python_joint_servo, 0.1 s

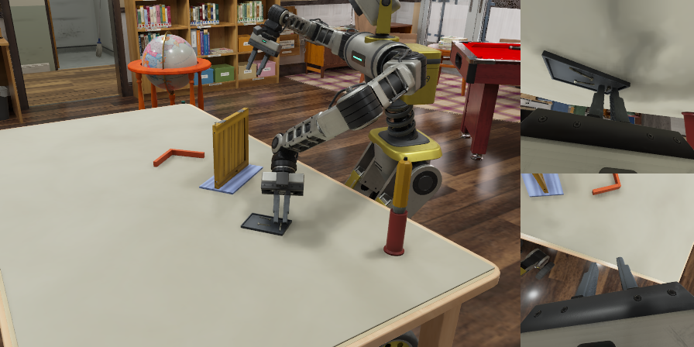R joints 101 83 -78 129 -93 90 -13, 388 -320 274, 42 0 -91, 78 -50 37, 34. L joints 83 48 -120 106 -134 94 146, 422 366 20, 18 68 -71, -97 26 -1, 12. Torso joints 368. Base. Camera 653 1447 613, -15 -91 -39, -99 16 0
right.servo_j([1.758, 1.446, -1.357, 2.258, -1.618, 1.566, -0.234])
right.gripper.move(0.034)
left.servo_j([1.452, 0.837, -2.097, 1.845, -2.334, 1.644, 2.553])
left.gripper.move(0.012)
torso.move(0.368)
base.move(0.000, 0.000, 0.000)

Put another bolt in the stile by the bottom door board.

left.servo_j([1.450, 0.838, -2.100, 1.847, -2.341, 1.639, 2.550])
left.gripper.move(0.000)
